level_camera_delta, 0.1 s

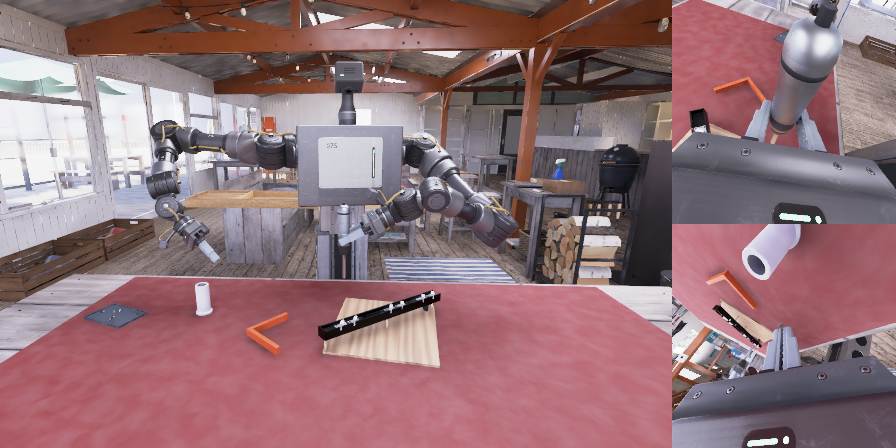R -381 380 1097, 67 72 -16, -39 53 75, 2. L 21 297 1025, -88 48 -2, -2 0 100, 35. Base. Camera 527, 0 24 97, 100 0 0

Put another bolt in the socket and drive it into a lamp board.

R525505501475477497499 L479497506500500500465 B500500500
